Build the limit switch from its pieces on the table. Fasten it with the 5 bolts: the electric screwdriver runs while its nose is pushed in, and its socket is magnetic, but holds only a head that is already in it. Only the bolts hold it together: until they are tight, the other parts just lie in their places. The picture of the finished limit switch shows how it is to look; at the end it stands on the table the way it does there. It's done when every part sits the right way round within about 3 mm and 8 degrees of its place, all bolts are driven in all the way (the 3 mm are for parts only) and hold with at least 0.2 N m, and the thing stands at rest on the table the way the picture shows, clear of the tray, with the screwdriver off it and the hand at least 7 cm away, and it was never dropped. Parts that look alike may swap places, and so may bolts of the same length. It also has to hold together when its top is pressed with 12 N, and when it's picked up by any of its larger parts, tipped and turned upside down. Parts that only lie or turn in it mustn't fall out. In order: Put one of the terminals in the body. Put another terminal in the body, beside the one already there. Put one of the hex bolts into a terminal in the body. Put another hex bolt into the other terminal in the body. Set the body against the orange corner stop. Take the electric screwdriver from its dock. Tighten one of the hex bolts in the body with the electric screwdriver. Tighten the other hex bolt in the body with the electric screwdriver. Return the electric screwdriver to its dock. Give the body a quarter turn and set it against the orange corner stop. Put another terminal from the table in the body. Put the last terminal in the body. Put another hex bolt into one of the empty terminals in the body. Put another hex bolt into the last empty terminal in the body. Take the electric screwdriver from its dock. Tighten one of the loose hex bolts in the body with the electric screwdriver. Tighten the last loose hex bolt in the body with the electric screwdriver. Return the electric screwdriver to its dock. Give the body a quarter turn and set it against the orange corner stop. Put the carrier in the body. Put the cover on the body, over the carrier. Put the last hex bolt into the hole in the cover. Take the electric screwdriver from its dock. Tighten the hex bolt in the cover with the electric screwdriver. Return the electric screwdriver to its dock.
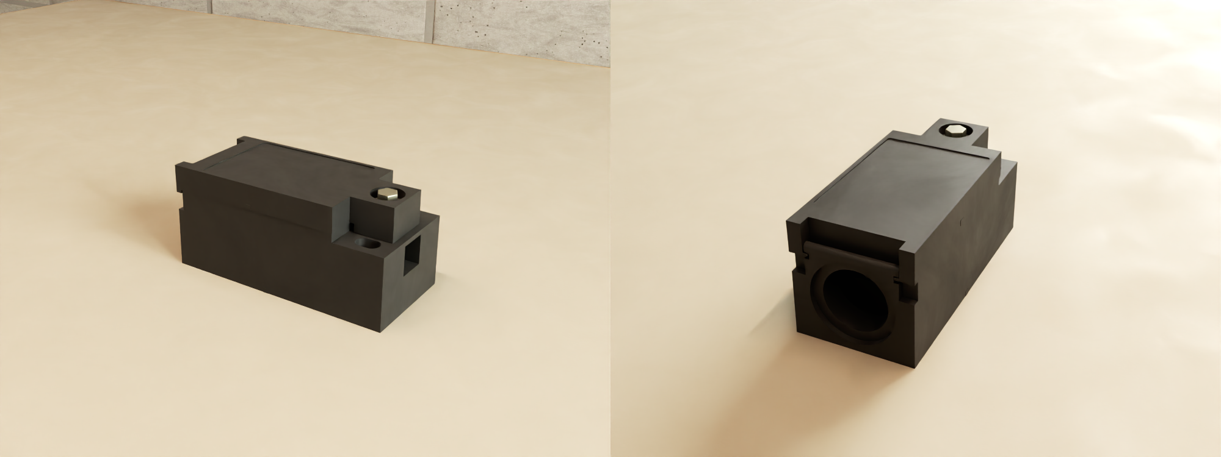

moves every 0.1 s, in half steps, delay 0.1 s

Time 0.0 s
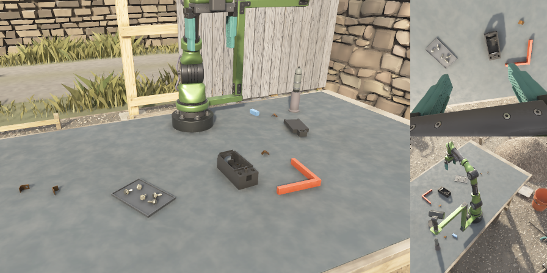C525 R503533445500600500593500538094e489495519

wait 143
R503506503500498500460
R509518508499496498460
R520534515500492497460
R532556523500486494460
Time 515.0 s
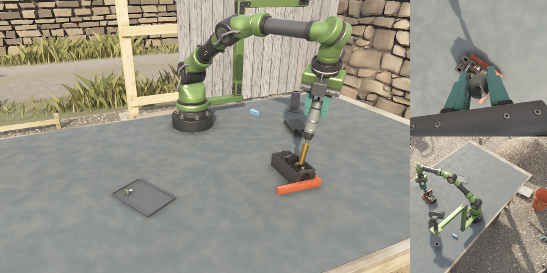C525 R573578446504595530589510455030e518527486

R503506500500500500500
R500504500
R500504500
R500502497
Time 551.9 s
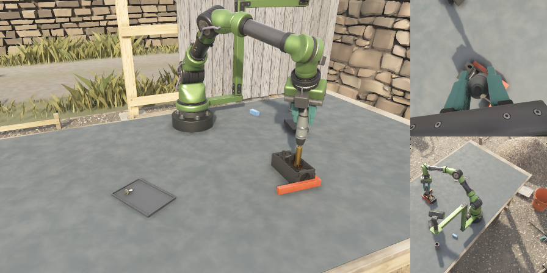C525 R567583449520590539589500454030e505521485

hold
hold
R509510498497498490500
hold
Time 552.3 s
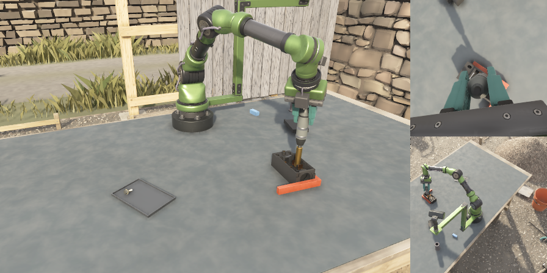C525 R567583449520590539589501454030e505521485

hold
R507510496
hold
hold
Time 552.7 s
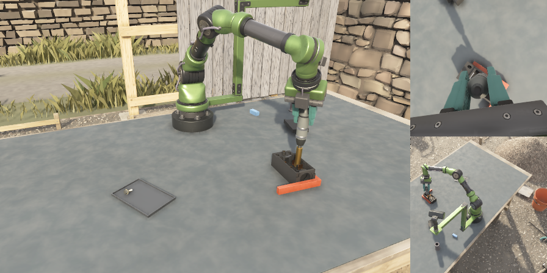C525 R568583449519590538589501454030e505521485

hold
hold
hold
hold
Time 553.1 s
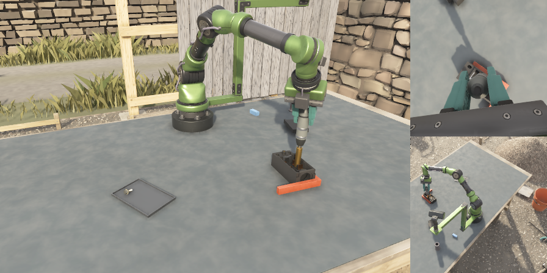C525 R568583449520590539589500454030e505521485

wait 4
R509508495
R512508495
R515508496496498493500
R516506494496498493500
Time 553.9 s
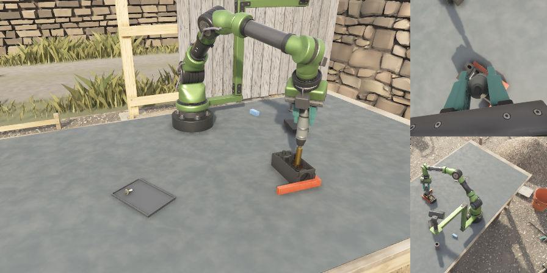C525 R568583449519590539589501454030e505521484

R515504496
R513502494
R510500494
R510498494
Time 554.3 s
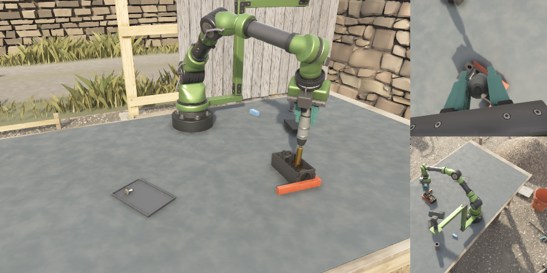C525 R569583449517590539589503454030e507522484

hold
hold
hold
hold
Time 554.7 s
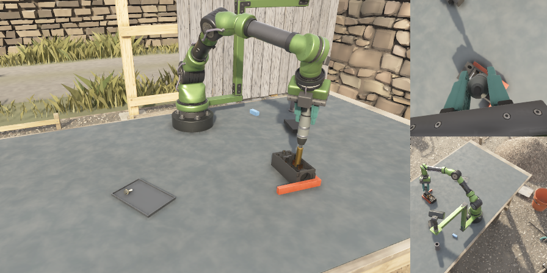C525 R569583449517590539589503454030e507522484

hold
R510500497
hold
R510498497
hold
R512498495
hold
R510496494
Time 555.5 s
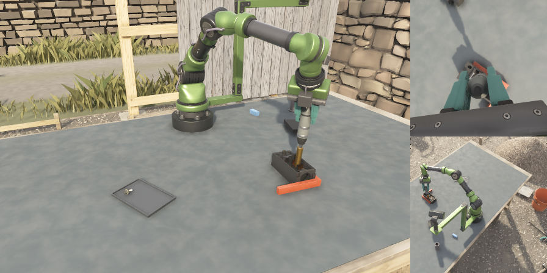C525 R569582449517590539589503454030e507522484

hold
R510494494
hold
R512492495
hold
R510490497
hold
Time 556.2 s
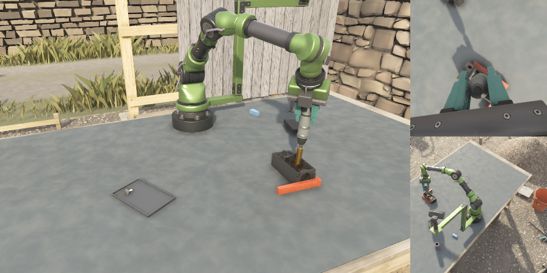C525 R569582449517590539589503454030e507522484

hold
R512488495
hold
R512488495
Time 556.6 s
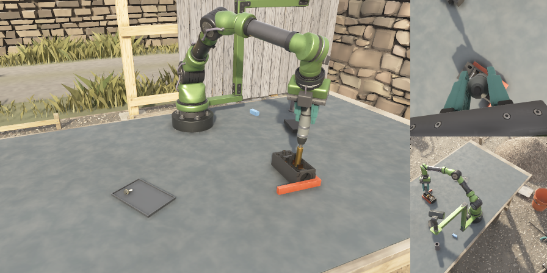C525 R569582449517590539589503454030e507522484

hold
hold
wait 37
R509490495
hold
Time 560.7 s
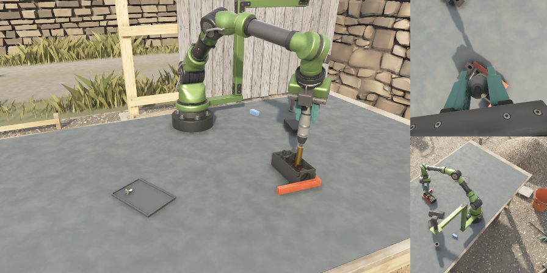C525 R569582449517590539589503454030e507522484

R507490496497500490500
R503492497
R497492500
R493492501
